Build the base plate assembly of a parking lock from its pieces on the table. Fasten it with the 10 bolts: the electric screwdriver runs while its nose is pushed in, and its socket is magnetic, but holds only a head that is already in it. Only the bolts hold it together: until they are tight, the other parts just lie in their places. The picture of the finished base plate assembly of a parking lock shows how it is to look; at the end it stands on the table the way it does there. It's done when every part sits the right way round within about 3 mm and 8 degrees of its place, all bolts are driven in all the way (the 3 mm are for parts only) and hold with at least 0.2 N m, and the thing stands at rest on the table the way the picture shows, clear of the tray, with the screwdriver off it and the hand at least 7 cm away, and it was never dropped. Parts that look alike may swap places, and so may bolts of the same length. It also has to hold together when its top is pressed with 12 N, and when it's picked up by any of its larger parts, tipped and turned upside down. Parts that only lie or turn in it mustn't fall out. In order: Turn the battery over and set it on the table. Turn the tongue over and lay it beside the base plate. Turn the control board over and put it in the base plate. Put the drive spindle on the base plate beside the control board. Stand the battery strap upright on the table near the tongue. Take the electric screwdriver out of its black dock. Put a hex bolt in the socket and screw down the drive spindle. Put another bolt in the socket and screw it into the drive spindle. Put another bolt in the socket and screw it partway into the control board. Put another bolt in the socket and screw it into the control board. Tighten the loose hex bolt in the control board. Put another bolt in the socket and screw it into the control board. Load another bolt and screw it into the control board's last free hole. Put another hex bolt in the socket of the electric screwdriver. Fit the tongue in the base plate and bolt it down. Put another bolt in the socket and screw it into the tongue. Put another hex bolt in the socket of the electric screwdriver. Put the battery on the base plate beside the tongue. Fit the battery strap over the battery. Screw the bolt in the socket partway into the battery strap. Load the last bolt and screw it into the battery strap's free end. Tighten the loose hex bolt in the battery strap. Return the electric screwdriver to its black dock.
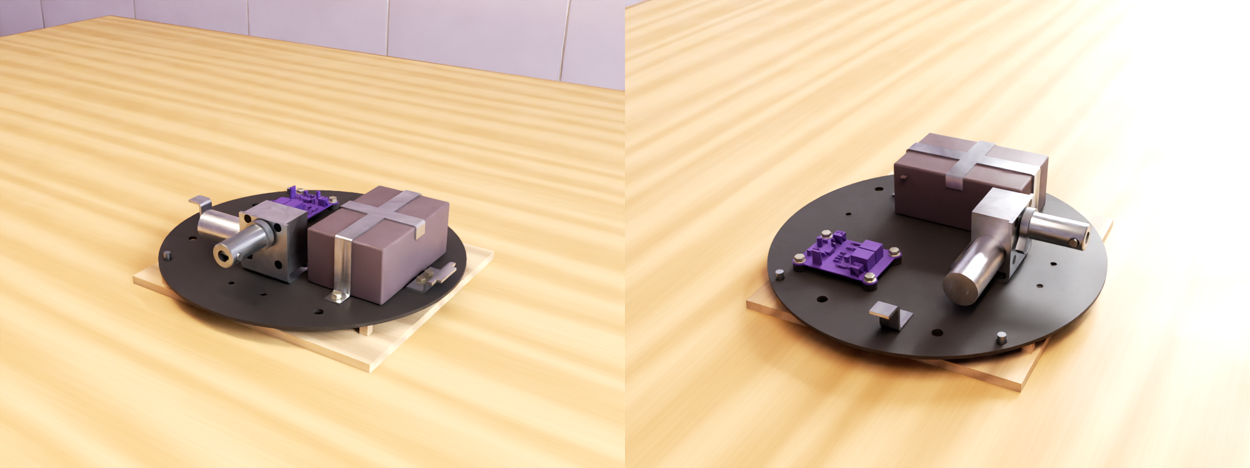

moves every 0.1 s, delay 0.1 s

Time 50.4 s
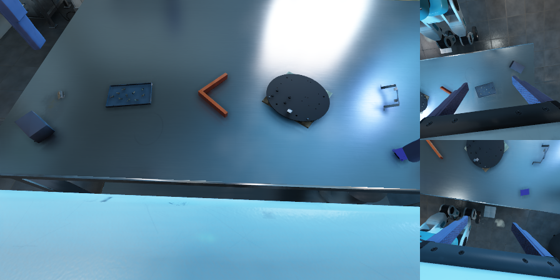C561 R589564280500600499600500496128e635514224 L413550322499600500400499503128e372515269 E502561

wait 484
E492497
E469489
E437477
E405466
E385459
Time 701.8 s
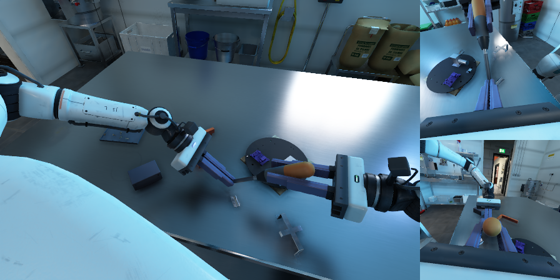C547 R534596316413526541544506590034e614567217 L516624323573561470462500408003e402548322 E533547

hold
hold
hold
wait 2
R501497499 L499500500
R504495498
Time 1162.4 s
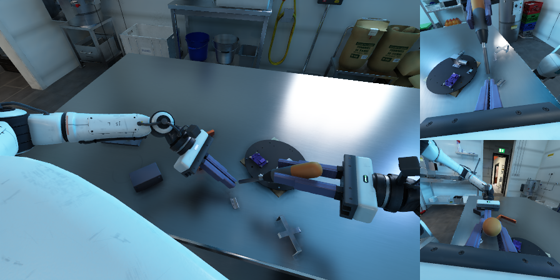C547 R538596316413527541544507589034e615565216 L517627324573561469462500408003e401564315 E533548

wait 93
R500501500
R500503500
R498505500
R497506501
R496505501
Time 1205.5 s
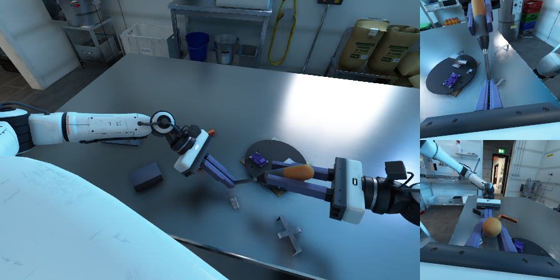C547 R535599317413526542545507589034e614568217 L517627324573561469461500408003e401564315 E533548

hold
L499501500500499500497
R500497499 L499501500500499500497
R502496499 L498501501
R504493498 L497501502
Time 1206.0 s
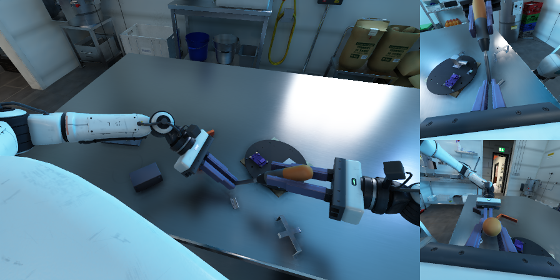C547 R535600316413527542545506589034e614567217 L517627323573561469462500408013e401564315 E533547

R509488496 L494499502501501500497
R513482492498499498500 L489499504503501501536
R517481487496500493500 L489497502506504501500
R520481481495501489500 L491497501510508501500
R525482474493502484500 L495499498515513501500
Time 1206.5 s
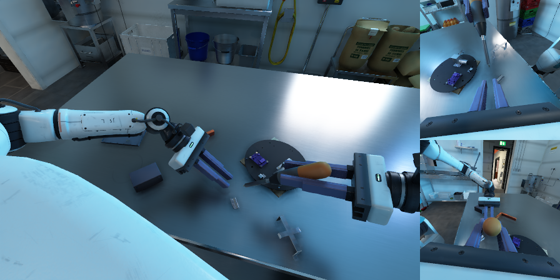C547 R541592312415535541545507589034e618560214 L513626325571563470457506410029e399562314 E533548

R529483468490502479500 L500501497519516501500
R532482465489502476500 L503502495521519501500
R534482464488502475500 L505503495521520502500
R533484467489503477500 L504503495521521503500
R530487472490503480500 L503503496520521503500
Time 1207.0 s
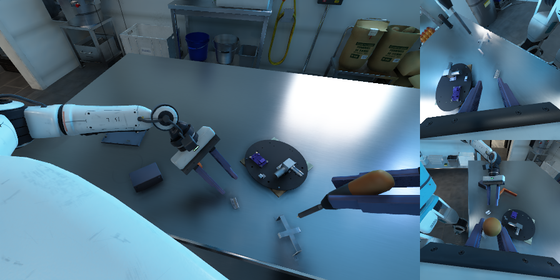C547 R559583293441574533552503586034e625534201 L514627322560576474430534437046e402561317 E533547

R522490480493501486500 L503503496519522503500
R513492488495500491500 L504502495518523503500
R507495494497501495500 L504502495517524503500
L504502495517524504500
L504502495516524505500
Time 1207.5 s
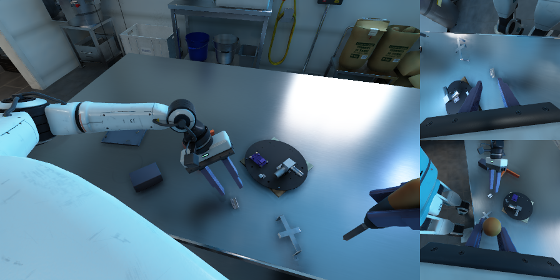C547 R567579285459587527555500584034e624525198 L515629320545587480410543489046e410563321 E533548

L504501496515525505500
L503501496514526505500
L503502495513526505500e524497510
L504502495512526506500
L503502496511526507500
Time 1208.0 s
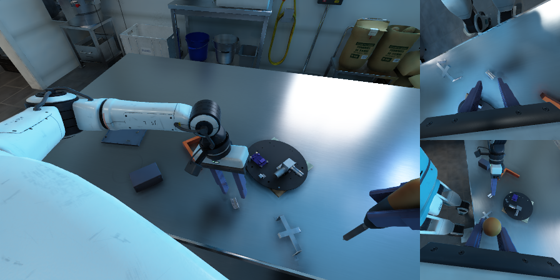C547 R567579285458587527555500584034e624525198 L517630317527595488415530544046e422564327 E533548

L503502495510526507500
L504501495509527507500
L504501495508527508500
L503502496507527508500
L503503496505524507500
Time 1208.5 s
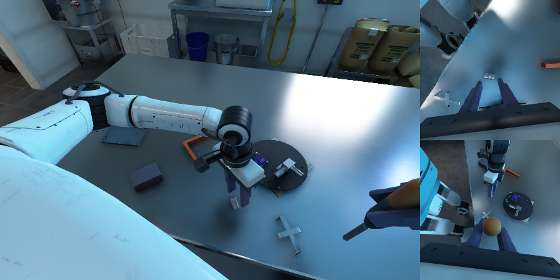C547 R567579285458587527555500584034e624525198 L518631315509600496448508585046e437562331 E533547

L502504497504519506500
L501504498503513504500
L501503499501508502500
hold
L500501500500501501500
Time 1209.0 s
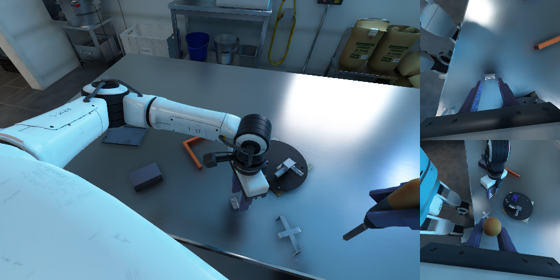C547 R567579285458587527555500584034e624525198 L519633314501600500473500596046e446561332 E533547

hold
hold
hold
hold
hold
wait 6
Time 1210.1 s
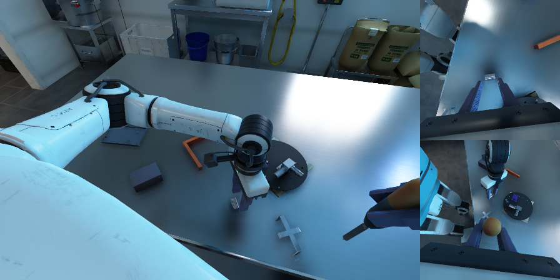C547 R567579285458587527555500584034e624525198 L519633314500600500473500596046e447561332 E533548

hold
hold
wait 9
L499502500
L498505500
L498509500
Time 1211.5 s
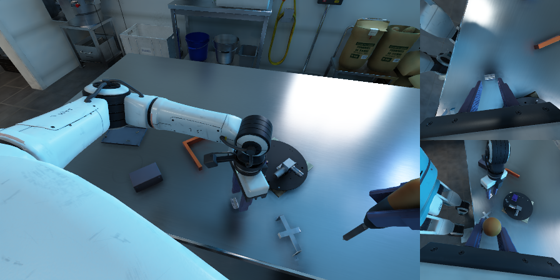C547 R567579285458587527555500584034e624525198 L519634314500600500473500596046e447561332 E533547

L499511501
L499509501
L500506500
L500504500
hold
